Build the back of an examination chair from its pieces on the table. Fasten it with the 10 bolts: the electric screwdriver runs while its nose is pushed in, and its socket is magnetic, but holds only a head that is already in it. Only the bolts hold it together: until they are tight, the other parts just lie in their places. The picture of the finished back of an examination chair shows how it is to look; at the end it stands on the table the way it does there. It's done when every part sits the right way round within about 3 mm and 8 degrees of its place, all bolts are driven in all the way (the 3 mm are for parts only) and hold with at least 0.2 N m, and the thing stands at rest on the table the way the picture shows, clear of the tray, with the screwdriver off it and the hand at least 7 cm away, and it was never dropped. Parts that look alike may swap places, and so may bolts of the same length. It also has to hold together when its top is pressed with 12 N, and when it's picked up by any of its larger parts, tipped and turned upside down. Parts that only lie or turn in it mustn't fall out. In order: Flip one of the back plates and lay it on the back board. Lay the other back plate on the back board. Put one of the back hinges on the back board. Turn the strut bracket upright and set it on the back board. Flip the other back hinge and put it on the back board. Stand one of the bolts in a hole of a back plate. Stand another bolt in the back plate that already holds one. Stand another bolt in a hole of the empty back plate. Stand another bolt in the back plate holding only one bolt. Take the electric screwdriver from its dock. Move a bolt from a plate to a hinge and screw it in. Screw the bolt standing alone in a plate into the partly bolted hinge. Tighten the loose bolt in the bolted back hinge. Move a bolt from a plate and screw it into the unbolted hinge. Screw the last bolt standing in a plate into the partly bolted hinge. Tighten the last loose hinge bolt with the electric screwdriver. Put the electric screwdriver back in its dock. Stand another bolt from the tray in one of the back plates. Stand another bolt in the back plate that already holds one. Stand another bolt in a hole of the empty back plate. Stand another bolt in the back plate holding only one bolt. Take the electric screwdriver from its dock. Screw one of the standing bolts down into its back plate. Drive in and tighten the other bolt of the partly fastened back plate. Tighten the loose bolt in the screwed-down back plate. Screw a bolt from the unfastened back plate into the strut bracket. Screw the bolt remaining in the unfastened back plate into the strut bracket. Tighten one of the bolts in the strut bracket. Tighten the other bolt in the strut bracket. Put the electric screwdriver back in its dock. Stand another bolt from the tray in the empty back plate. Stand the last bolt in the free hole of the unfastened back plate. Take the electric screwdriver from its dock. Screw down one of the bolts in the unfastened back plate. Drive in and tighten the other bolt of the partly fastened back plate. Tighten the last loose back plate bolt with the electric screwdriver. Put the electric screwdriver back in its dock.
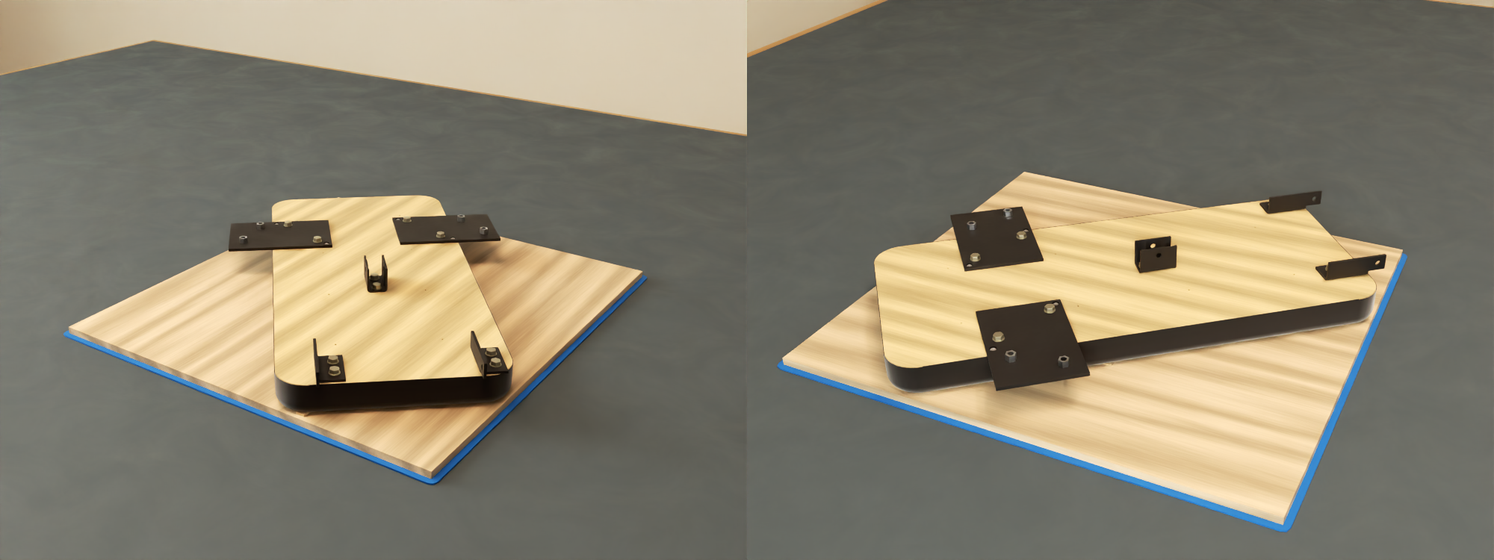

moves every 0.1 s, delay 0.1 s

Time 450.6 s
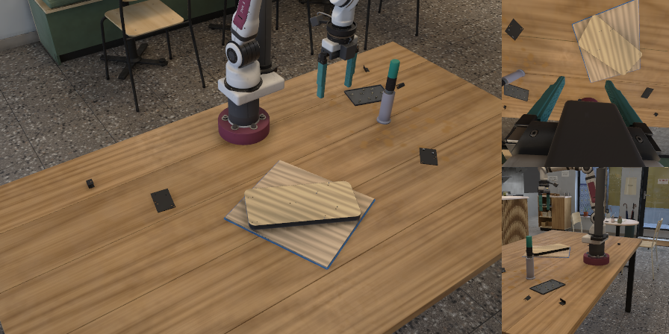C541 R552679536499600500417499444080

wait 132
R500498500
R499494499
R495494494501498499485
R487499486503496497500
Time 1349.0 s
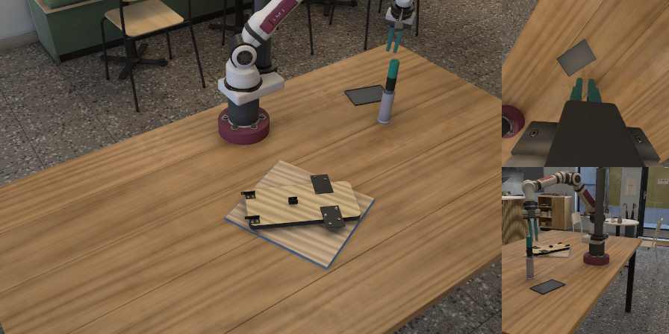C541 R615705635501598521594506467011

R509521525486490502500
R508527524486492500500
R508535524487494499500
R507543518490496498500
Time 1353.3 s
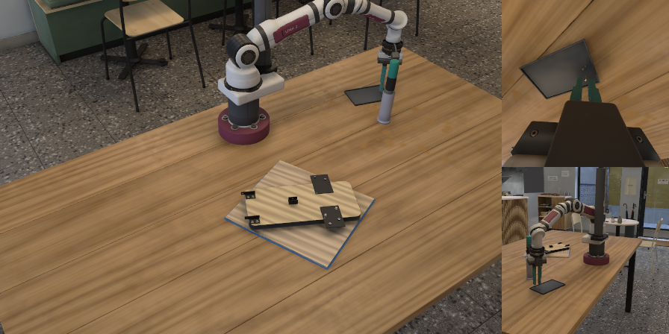C541 R620752648499599488599499483011

R500511496
R500508499
R500505500
hold
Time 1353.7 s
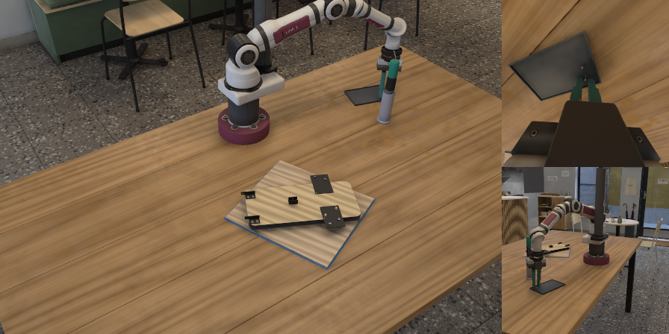C541 R620756646500599488599498485011

R500503500500500500490
hold
hold
hold
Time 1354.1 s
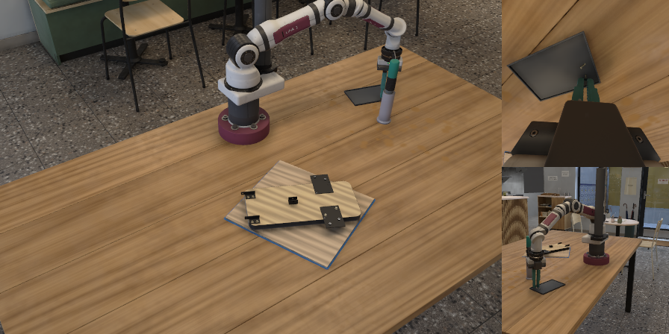C541 R620756646500599488599498484006

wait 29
R499501500
R499498500
R500490500
R500481499499499501500
R499471497
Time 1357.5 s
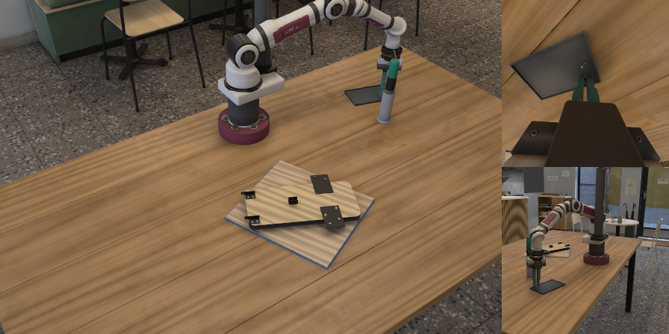C541 R620754646500599488599498484006

R496462494498500501500
R494455490497500501500
R493452488496500502500
R492451487496500502500
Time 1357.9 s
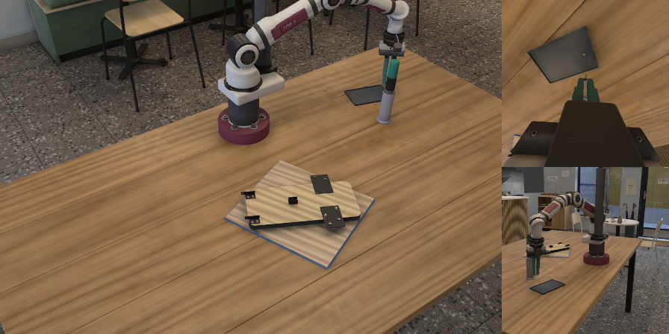C541 R619741644500599486599498485006

R491450486496500502500
R488450483495501502500
R484452480495502502500
R481454477494503503500
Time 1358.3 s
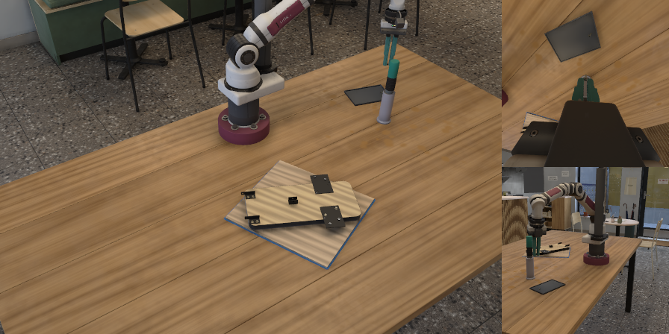C541 R615717637498598480599499485006

R479454475494504503500
R477458472493505503500
R475463468491506504500
R474471462488507505500
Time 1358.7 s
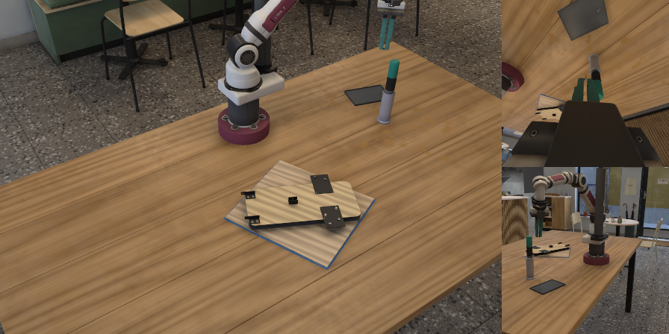C541 R607699628496597474598499481006

R474478456486507505500
R474485451485508505500
R473491447484508506500
R473494447483507506500
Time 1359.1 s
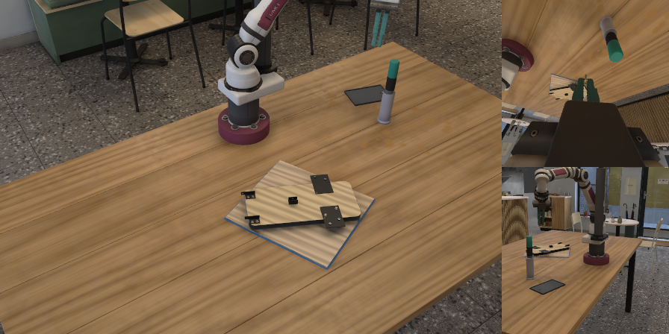C541 R595687608486589458595501470006

R474495447481506506500
R473496449481505506500
R471497451481504506500
R469497451481503506500
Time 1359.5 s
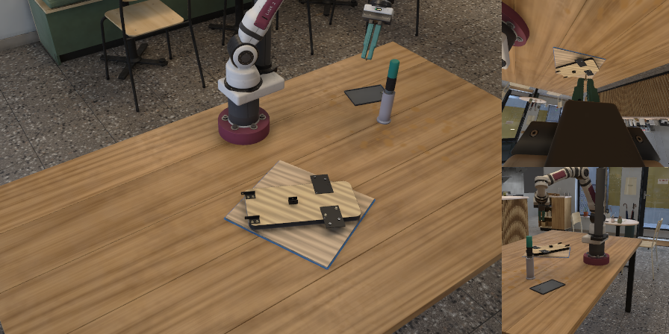C541 R583685586475575439592500461006

R470496452482502506500
R471494452482501506500
R470492453481500506500
R470490455481498505500
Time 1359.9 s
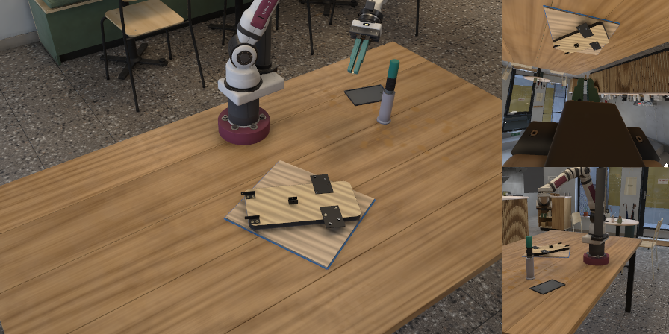C541 R570683565467554422591497459006

R472488456482496505500
R473486455483493505500
R472485454484491505500
R478492455486490505500
